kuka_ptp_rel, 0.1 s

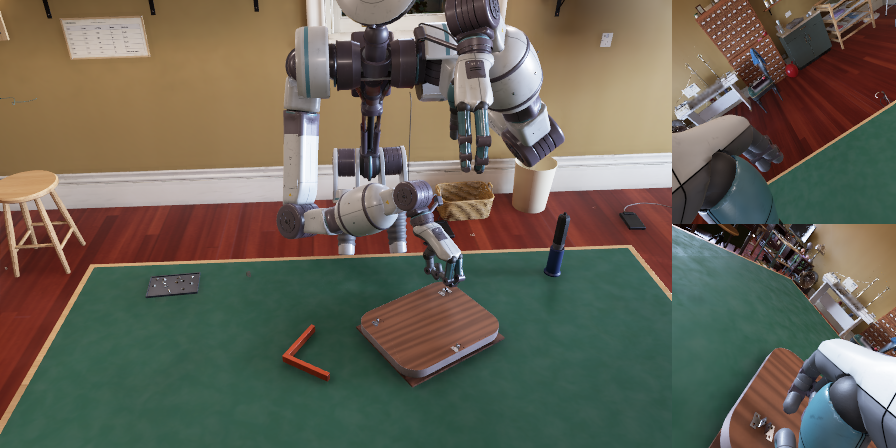R joints 44 8 -48 115 3 -85 17, 590 143 835, 13 -5 -99, 83 55 8, 8, tips 24 38 133, 26 79 136, 9 54 93. L joints 103 20 -34 91 40 -115 36, 810 108 1339, 0 0 -100, -100 0 0, 119, tips 21 14 152, 30 -130 154, 6 -130 154. Torso joints 475. Base. Camera 1793 -144 1795, -85 0 -53, 2 100 -3

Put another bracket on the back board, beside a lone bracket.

R: PTP_REL {A1 -0.02, A2 0.07, A3 0.04, A4 0.07, A5 0.04, A6 0.00, A7 -0.01}
